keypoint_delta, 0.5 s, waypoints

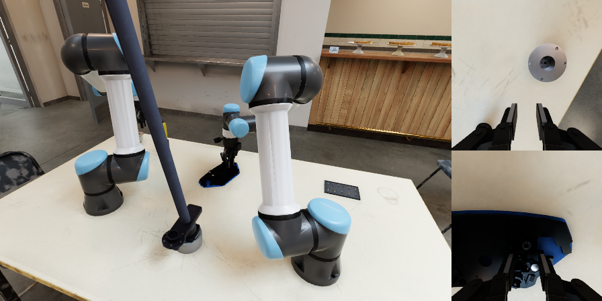R 27 634 1039, -1 100 0, 60 1 80, 32. L -482 542 1309, 0 100 0, -4 0 100, 26. Camera 682, 0 48 88, 100 -1 0

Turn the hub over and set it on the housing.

R500500500491500488509500512 L500500500500499500501499500
